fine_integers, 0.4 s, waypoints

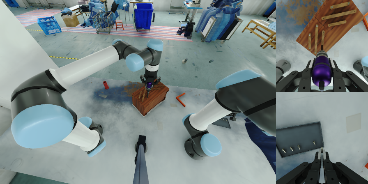R 356 -661 83, 6 22 -97, 25 94 23, 3. L 356 -5 364, -2 1 -100, 0 -100 -1, 35. Camera -87 11 856, 60 9 -80, 15 -99 0
35642,-66091,8283,4016,30650,3580,250,35612,-478,36387,-31358,44,247,3549

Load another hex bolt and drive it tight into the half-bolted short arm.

36040,-59982,10836,6285,29940,7276,231,35613,-486,35995,-31371,40,172,2570
